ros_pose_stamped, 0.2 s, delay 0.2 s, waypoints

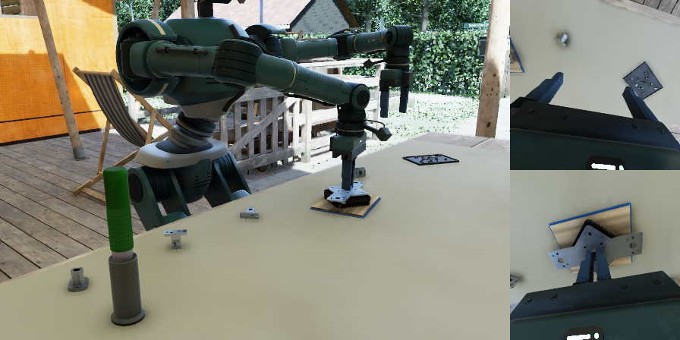R 454 54 51, -2 0 -100, 23 -97 -1, 7. L 396 391 183, 0 0 -100, 0 100 0, 110. Base. Camera 1008 -883 379, -65 71 -26, 74 67 -1
right_pose: {position: {x: 0.4535, y: 0.0536, z: 0.0512}, orientation: {x: -0.993, y: -0.114, z: 0.008, w: 0.002}}
right_gripper: {position: 0.0074}
left_pose: {position: {x: 0.3960, y: 0.3915, z: 0.1832}, orientation: {x: 0.001, y: -1.000, z: -0.001, w: 0.002}}
left_gripper: {position: 0.1100}
base: {forward: 0.0000, left: 0.0000, turn_left: 0.000}

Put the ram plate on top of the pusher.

right_pose: {position: {x: 0.4528, y: 0.0523, z: 0.0512}, orientation: {x: -0.993, y: -0.114, z: 0.008, w: 0.002}}
right_gripper: {position: 0.0003}
left_pose: {position: {x: 0.3959, y: 0.3915, z: 0.1833}, orientation: {x: 0.001, y: -1.000, z: -0.001, w: 0.001}}
